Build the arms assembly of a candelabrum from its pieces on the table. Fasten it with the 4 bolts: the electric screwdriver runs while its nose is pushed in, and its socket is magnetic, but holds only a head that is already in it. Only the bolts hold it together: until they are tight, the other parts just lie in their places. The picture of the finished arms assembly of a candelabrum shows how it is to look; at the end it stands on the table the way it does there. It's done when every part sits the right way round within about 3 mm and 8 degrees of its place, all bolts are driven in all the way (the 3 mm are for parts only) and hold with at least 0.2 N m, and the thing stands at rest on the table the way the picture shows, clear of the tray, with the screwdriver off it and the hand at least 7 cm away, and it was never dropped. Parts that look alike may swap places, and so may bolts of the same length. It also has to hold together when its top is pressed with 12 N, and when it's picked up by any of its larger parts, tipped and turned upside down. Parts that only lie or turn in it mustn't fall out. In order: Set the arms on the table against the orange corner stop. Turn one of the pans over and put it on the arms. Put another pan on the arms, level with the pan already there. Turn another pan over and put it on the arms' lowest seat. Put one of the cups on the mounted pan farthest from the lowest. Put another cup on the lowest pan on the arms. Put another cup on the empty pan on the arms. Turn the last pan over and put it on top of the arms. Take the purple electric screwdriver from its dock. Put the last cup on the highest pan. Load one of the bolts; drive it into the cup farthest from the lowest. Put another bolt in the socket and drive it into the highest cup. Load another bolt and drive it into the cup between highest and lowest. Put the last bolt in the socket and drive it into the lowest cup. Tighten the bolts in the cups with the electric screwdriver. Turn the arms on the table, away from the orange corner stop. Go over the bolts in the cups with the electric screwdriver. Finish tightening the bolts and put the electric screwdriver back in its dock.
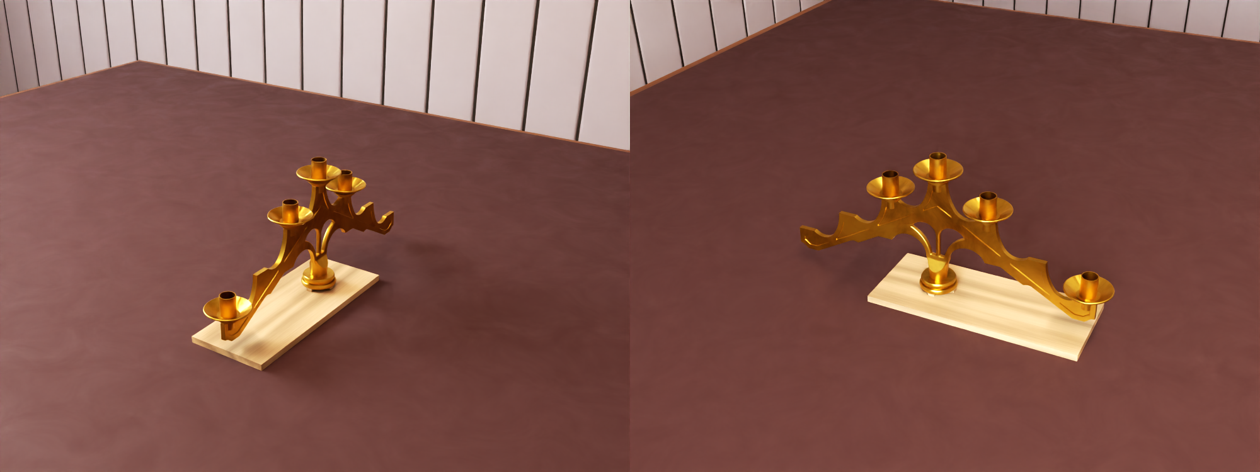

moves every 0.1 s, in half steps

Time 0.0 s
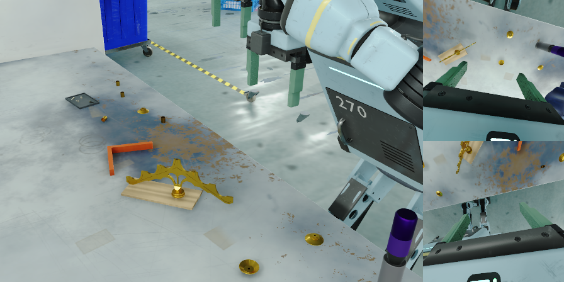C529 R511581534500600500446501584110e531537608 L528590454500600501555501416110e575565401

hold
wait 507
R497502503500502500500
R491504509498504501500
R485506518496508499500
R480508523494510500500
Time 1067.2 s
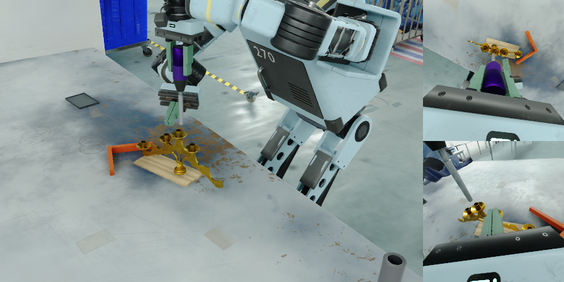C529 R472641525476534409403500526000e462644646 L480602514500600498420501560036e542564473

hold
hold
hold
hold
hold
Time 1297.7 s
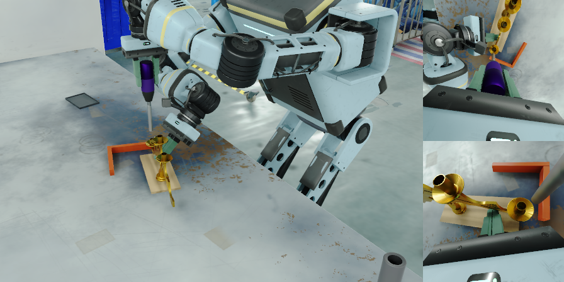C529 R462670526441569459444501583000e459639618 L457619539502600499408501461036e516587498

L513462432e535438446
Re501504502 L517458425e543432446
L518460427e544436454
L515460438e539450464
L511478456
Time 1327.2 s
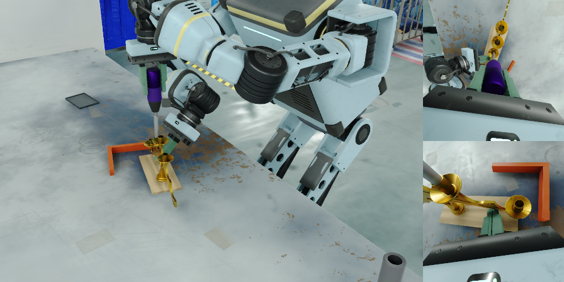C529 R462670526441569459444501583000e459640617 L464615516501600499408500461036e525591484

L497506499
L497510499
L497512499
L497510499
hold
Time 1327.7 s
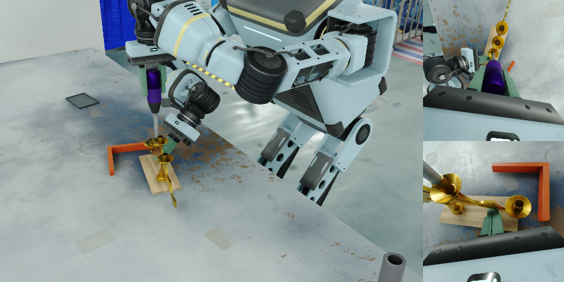C529 R462670526441569459444501583000e459639617 L464616516501600499408500460036e525592484

L497504499
hold
L498508501
hold
L497506499
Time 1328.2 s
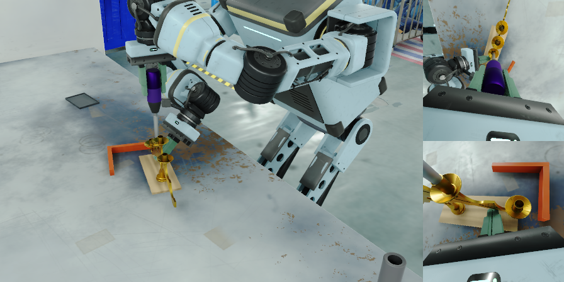C529 R462670526441569459444501583000e459640617 L464616517501600499408500461036e525592484

L497506499
L497510499
hold
L497502499
L497504499
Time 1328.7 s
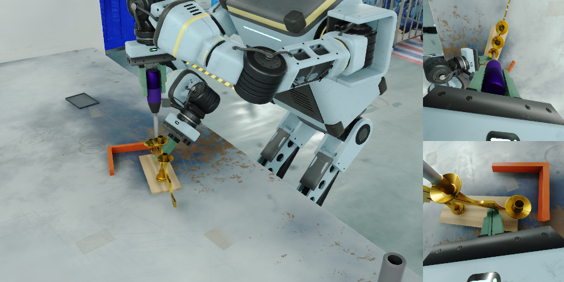C529 R462670526441569459444501583000e459640617 L463616516501600499408501461036e525591484

hold
L499510498
hold
hold
L497508499
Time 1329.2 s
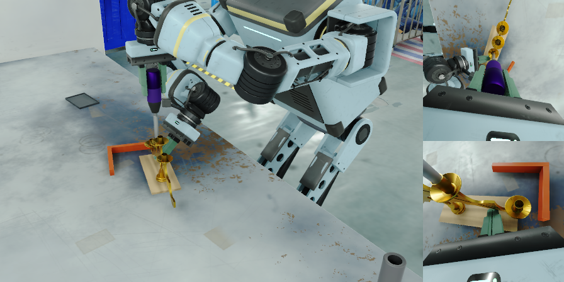C529 R462670526441569459444501583000e459640617 L464616516501600499409500459036e525592484

L498506501
L498500501
L498498501
L497500499
hold
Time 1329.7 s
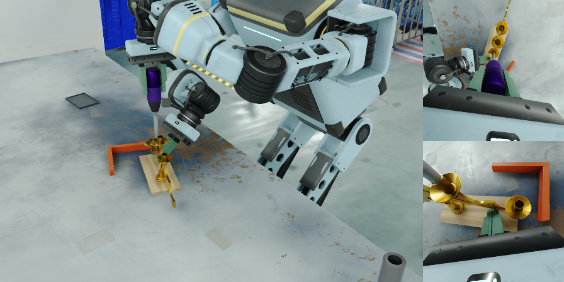C529 R462670526441569459444501583000e459640617 L464616516501600499408500461036e525591484

hold
hold
hold
hold
hold
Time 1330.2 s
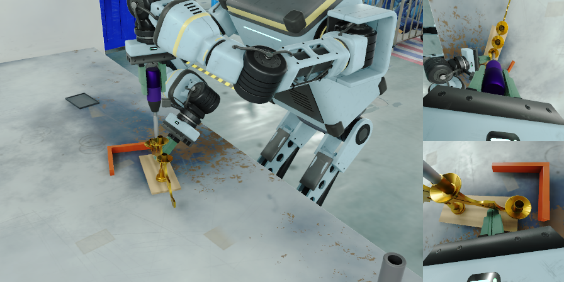C529 R462670526441569459444501583000e459640617 L464616516501600499408501461036e525591484

hold
hold
hold
hold
hold
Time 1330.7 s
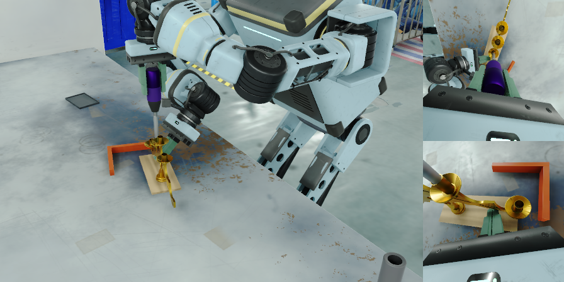C529 R462670526441569459444501583000e459640617 L464616516501600499408501461036e525591484

hold
hold
hold
hold
hold
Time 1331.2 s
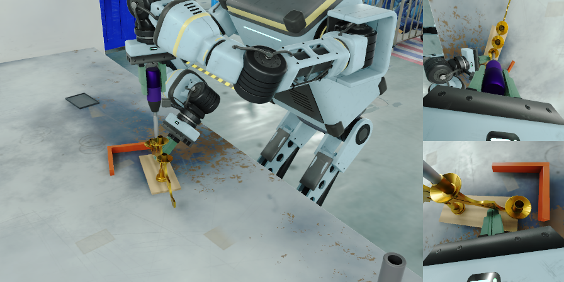C529 R462670526441569459444501583000e459640617 L464616516501600499408501461036e525591484

hold
hold
hold
hold
hold
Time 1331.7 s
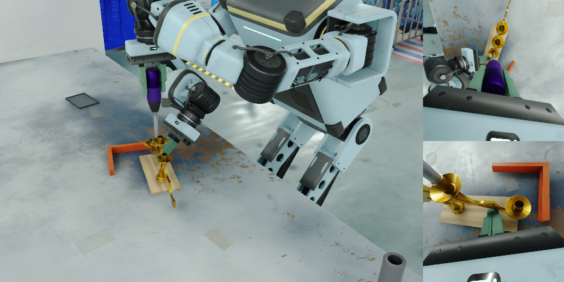C529 R462670526441569459444501583000e459640617 L464616516501600499408501461036e525591484

hold
hold
hold
hold
hold
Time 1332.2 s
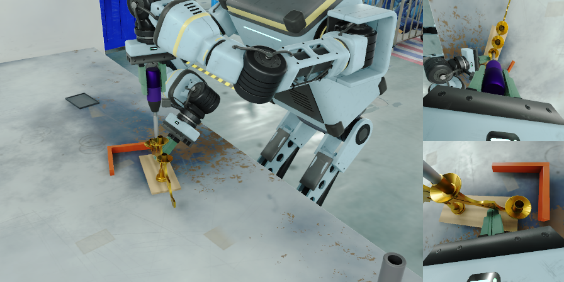C529 R462670526441569459444501583000e459640617 L464616516501600499408500461036e525591484

hold
hold
hold
hold
hold
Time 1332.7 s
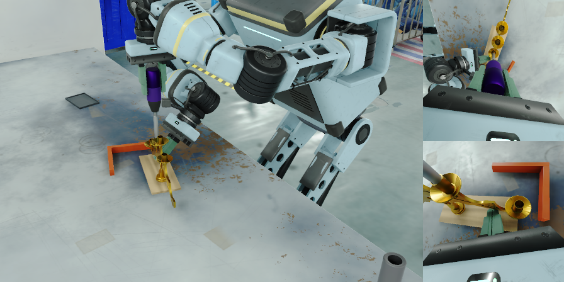C529 R462670526441569459444501583000e459640617 L464616516501600499408501461036e525591484

hold
hold
hold
hold
hold
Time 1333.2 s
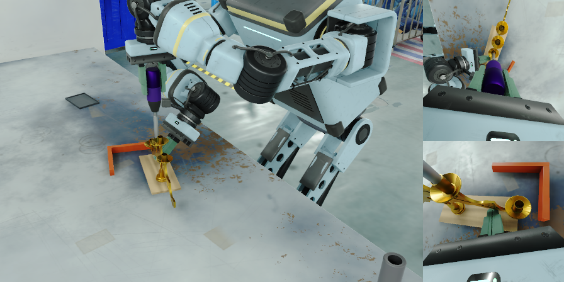C529 R462670526441569459444501583000e459640617 L464616516501600499408500461036e525591484

hold
hold
hold
hold
hold
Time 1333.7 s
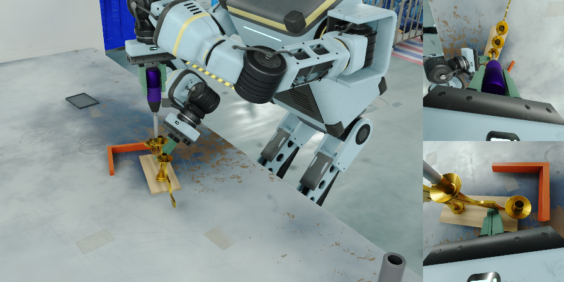C529 R462670526441569459444501583000e459640617 L464616516501600499408501461036e525591484

hold
hold
hold
hold
hold
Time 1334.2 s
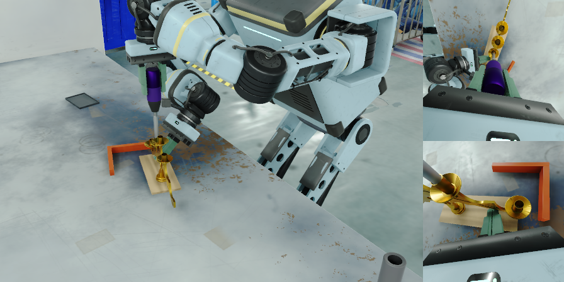C529 R462670526441569459444501583000e459640617 L464616516501600499408500461036e525591484

hold
hold
hold
hold
hold
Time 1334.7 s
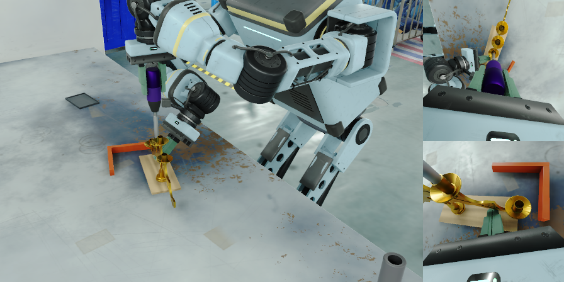C529 R462670526441569459444501583000e459640617 L464616516501600499408501461036e525591484

hold
hold
hold
hold
hold
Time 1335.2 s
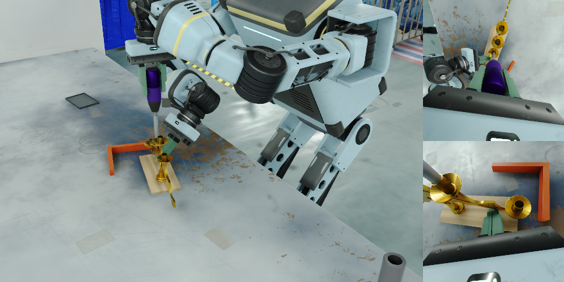C529 R462670526441569459444501583000e459640617 L464616516501600499408501461036e525591484

hold
hold
hold
hold
hold
